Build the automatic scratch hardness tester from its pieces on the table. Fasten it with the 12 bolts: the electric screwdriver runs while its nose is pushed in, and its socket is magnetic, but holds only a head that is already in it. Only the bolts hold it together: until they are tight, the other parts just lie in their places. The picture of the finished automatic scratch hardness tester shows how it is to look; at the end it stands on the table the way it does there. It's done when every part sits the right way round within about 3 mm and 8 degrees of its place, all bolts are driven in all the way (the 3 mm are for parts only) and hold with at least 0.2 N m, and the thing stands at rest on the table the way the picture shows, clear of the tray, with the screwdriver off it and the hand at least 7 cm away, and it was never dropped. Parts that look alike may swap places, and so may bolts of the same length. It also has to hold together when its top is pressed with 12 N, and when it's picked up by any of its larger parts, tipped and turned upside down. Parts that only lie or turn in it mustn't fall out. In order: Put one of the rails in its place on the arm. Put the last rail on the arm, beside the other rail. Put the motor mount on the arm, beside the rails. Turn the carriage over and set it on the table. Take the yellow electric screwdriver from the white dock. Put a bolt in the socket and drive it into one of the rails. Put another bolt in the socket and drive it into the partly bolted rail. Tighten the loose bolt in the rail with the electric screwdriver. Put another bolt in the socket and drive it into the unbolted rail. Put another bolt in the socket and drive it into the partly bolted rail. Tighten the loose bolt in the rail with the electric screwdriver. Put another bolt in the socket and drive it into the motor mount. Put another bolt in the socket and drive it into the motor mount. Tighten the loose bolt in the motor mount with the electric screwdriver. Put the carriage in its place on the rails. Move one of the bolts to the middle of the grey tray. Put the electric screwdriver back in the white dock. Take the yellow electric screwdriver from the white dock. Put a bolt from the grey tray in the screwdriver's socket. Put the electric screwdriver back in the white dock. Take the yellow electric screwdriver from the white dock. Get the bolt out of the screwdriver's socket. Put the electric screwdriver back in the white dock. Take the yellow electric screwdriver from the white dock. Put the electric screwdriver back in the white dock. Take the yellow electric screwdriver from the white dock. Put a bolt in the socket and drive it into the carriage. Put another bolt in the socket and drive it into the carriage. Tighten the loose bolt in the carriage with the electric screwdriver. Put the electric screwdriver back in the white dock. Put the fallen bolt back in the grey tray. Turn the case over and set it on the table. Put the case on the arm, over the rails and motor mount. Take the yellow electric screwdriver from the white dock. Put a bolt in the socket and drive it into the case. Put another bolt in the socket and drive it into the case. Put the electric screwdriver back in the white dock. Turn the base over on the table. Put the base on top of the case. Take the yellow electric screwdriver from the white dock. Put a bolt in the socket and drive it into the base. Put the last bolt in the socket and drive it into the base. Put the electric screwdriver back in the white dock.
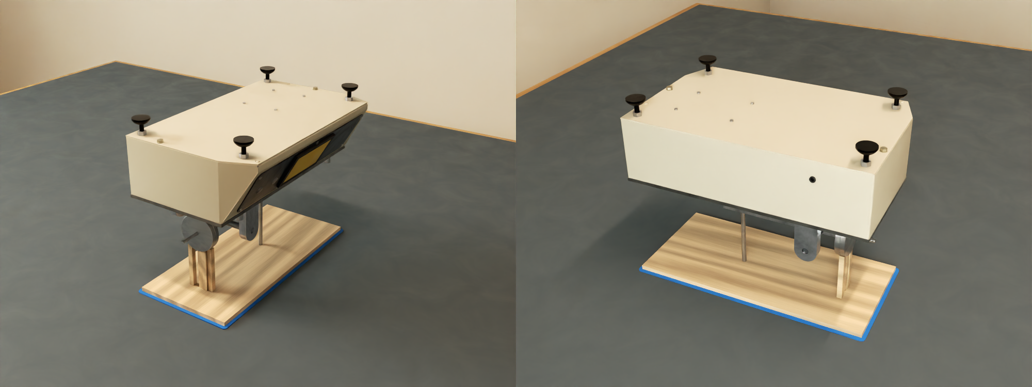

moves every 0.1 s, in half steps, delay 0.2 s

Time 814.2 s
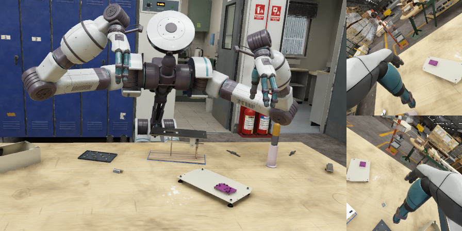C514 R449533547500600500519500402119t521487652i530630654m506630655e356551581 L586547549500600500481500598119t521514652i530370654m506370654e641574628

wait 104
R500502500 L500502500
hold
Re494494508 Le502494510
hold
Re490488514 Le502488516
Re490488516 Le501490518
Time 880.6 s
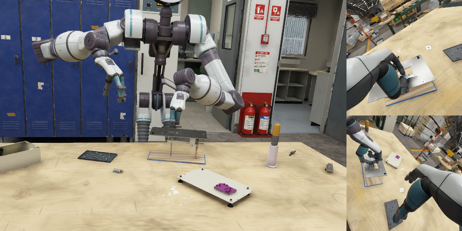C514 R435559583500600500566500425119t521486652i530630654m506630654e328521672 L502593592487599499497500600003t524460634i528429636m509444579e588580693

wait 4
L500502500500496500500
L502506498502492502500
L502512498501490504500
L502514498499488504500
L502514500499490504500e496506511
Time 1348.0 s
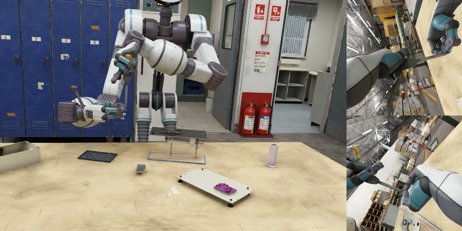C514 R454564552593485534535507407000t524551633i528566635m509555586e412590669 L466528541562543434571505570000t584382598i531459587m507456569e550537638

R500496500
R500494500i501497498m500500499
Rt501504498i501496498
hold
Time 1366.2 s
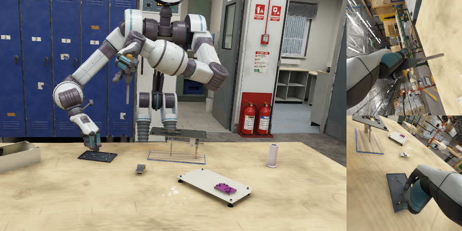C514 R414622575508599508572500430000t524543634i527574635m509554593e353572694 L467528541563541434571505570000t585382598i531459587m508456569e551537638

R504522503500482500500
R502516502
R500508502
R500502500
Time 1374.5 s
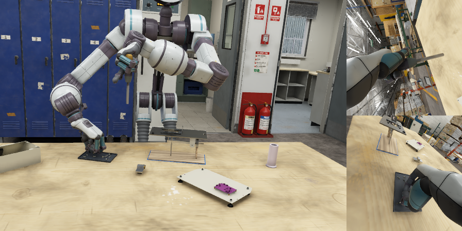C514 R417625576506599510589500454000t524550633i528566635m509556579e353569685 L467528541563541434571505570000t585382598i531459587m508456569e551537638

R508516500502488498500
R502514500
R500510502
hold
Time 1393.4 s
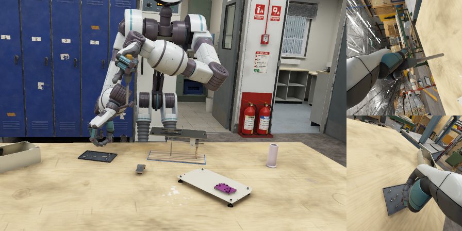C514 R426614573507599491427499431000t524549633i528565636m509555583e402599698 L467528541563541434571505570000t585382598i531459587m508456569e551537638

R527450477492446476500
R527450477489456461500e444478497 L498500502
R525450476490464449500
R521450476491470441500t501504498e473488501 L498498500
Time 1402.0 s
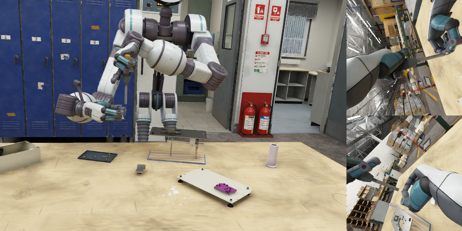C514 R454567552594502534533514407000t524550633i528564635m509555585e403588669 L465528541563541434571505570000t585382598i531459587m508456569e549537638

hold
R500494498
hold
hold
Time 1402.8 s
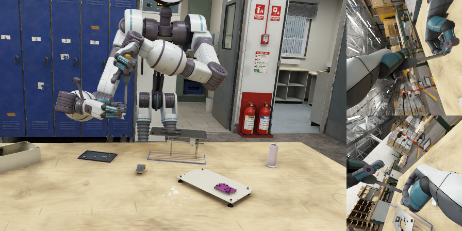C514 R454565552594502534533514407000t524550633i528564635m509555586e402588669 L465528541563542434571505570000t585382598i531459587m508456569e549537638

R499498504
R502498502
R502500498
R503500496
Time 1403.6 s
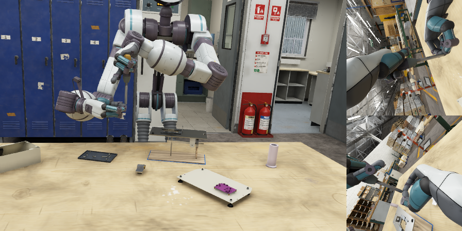C514 R454564552594502534533514407000t524550633i528564635m509555586e402588669 L465528541563542434571505570000t585382598i531459587m508456569e549537638

R498498502
R497498504i500498499
hold
R502498500
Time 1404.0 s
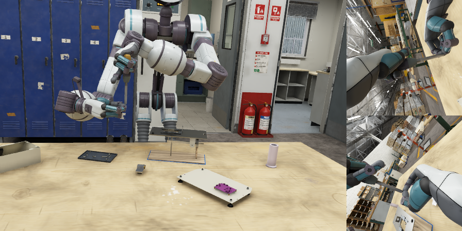C514 R454564552594502534533514407000t524550633i528564635m509555586e402588668 L465528541563541434571505570000t585382598i531459587m508456569e549537638

L500500500
hold
hold
hold
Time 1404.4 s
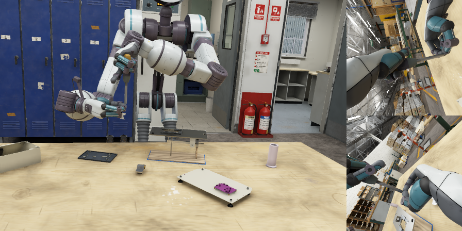C514 R454564552594502534533514407000t524550633i528565635m509555586e402588669 L465528541563542434571505570000t585382598i531459587m508456569e549537638

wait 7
R500498500
R500494500
R500490502
R500490502
R500492500
R500490500
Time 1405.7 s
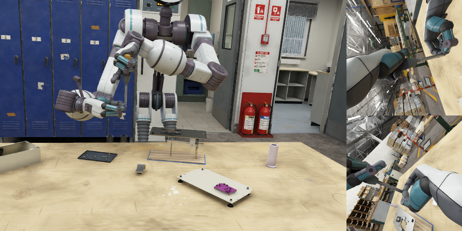C514 R454563552594502534533514407000t524550633i528565636m509555586e402588669 L465528541563542434571505570000t585382598i531459587m508456569e549537638

hold
R500494500
R500494500
hold
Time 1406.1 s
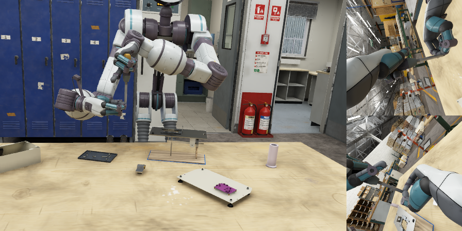C514 R454562552594501534533514407000t524550633i528565636m509555586e402588668 L465527541562542434571505570000t585382598i531459587m507456569e549537637

R500494500
R500494500
hold
Ri501496498
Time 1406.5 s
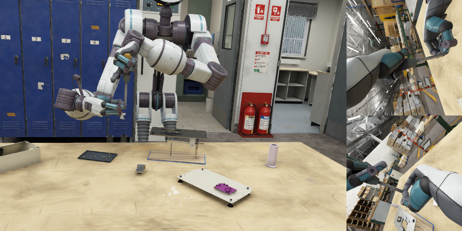C514 R454562552594501534533514407000t524550633i528565636m509555586e402588668 L465527541562542434571505570000t585382598i531459587m507456569e549537637

R500496502
R500494502
hold
hold
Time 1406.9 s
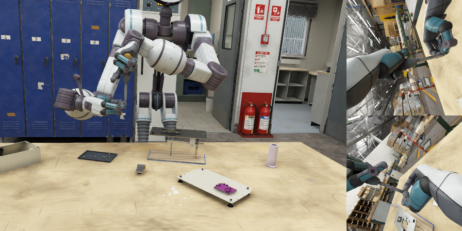C514 R454562552594501534533514407000t522549633i528565636m509555586e402588668 L465527541562543434571505570000t585382598i531459587m507456569e549537638

hold
hold
hold
hold
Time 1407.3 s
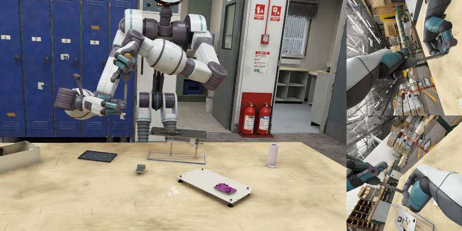C514 R453561552594501534533514407000t521549633i528566636m509555586e402588668 L465527541562543434571505570000t585382598i531459587m507456569e549537637

Rt505505497
Re469492502
Rt505505498
hold
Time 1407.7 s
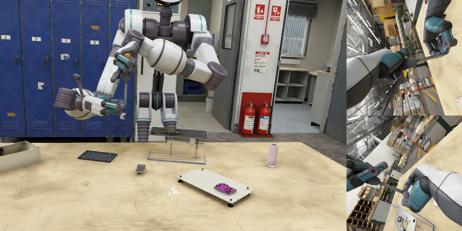C514 R453561552594501534533514407000t521549633i528566636m509555586e402588668 L465527541562543434571505570000t585382598i531459587m507456569e549537637

hold
R502496500
R502496500
R502500500m500500499
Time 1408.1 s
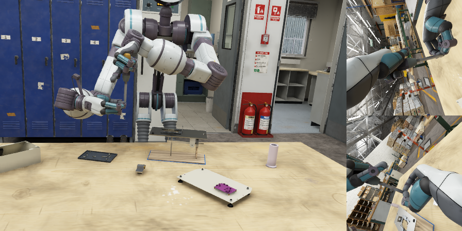C514 R453561552594501534533514407000t522549633i528566636m509555586e398587669 L465527541562543434571505570000t585382598i531459587m507456569e549537638

R500506500
R500516500t504504498m500500497
R502524498i500497498m500500497
R502532498t502503498
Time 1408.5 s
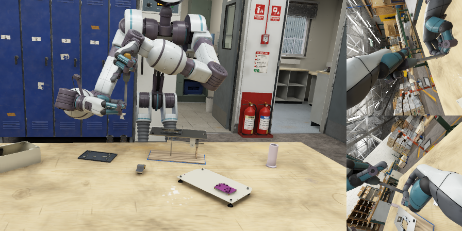C514 R454562552594501534533514407000t522550633i528565636m509555585e398587669 L465527541562543434571505570000t585382598i531459587m507456569e549537638

R502534500t501502499
R502528502t500502499i500499500m500500501
R500518502t499501499i500499500m500500503
hold
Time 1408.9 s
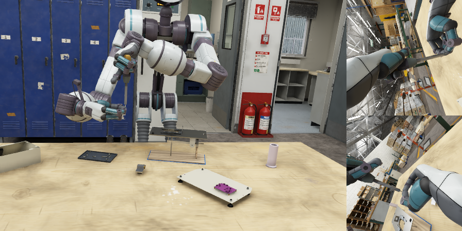C514 R454568552594501534533514407000t525550633i528564635m509555583e399588670 L465528541563541434571505570000t585382598i531459587m508456569e549537638

Rm500500503
R500500500
Rt500502499
Rm500500501
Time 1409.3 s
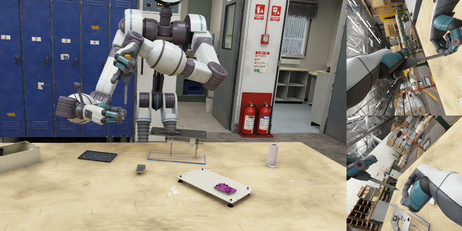C514 R454570552594501534533514407000t524550633i528564635m509555586e399588670 L465528541563541434571505570000t585382598i531459587m508456569e549537638

hold
hold
hold
hold
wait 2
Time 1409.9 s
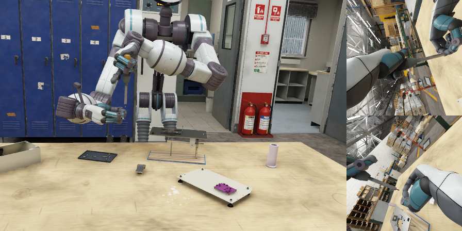C514 R454570552594502534533514407000t524550633i528564635m509555587e399588670 L465528541563541434571505570000t585382598i531459587m508456569e549537638

hold
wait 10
R495504503499502506500t500501499i500500499m500500501 L504500503
R486510508495506513500t500499500i500503500m500500503 L507502507
R474520517491512525500t500497500i499506500 L516508513
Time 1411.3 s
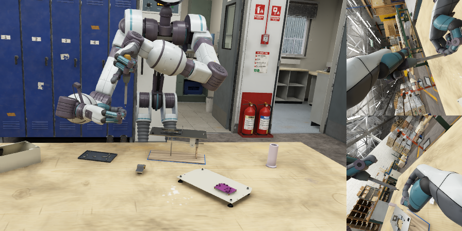C514 R454570552594502534533514407000t524550633i528564635m509555587e399588670 L465528541563541434571505570000t585382598i531459587m508456569e549537638

R462528525488518539500t500496500i499506501m499500503 L524516521
R453536532488522551500m499500504 L535522527
R452540536487524557500m500500503 L543524533
R452546538488526561500m500500502e435498571 L548528536
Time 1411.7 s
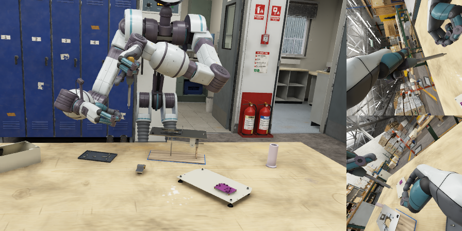C514 R447576555594525523520514403000t524547633i527570635m509554590e392589677 L469531544562541434571505570000t585382598i531459587m508456569e553539639

R454548538492526562500 L552534537
R456546536494526560500 L552534535e557522529
R461546535498524561500 L550534536
R461546533502524562500 L548534536
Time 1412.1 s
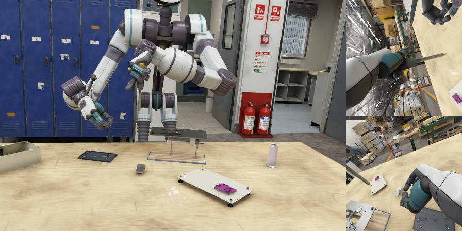C514 R437588562577564503496511401000t524546633i527571636m508554593e378589692 L480537552562541434571505570000t585382598i531459587m508456569e564545645

R459548531504526562500e488498518 L548534534
R458552528507528560500 L548534534
R458554528509530557500 L548532534
R458552527512536545500 L546534533e550514538
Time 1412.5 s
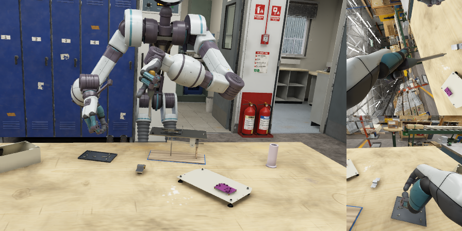C514 R426599568542591493473505404000t524546633i527571636m508554593e372587700 L490545559562541434571505570000t585382598i531459587m508456569e575550652

R460548527510544532500 L545534531
R463544523508552520500 L538534526
R467542522504558509500 L529532520
R474534517504550503500 L518526514
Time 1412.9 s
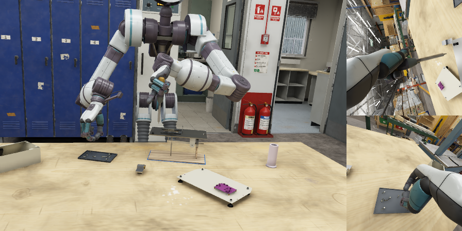C514 R416610574513599492447500415000t524546633i527571636m508554593e375590702 L500552566562541434571505570000t585382598i531459587m508456569e586553661

R483526513502536500500 L509520508
R491514506502520502500 L501510504
R496508501502508502500 L500504502
hold
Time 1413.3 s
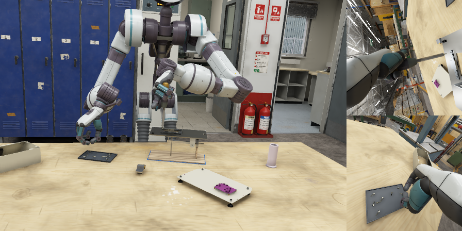C514 R411615577509599489423500436000t524546633i527571636m508554593e386595704 L503557569563541434571505570000t585382598i531459587m508456569e590556666

hold
hold
hold
hold
hold
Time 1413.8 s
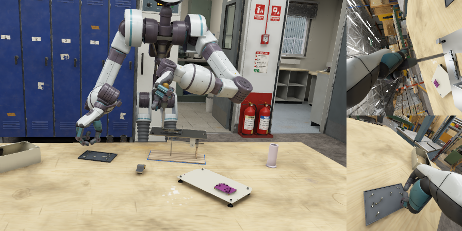C514 R410616577507599490422499438000t524546633i527571636m508554593e387596704 L503557569563541434571505570000t585382598i531459587m508456569e590556666

hold
hold
hold
hold
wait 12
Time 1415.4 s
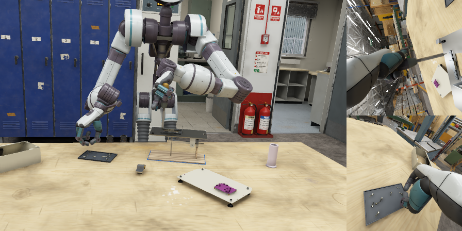C514 R410616577507599490422499438000t524546633i527571636m508554593e387596704 L503557569563541434571505570000t585382598i531459587m508456569e590556666

hold
hold
hold
hold
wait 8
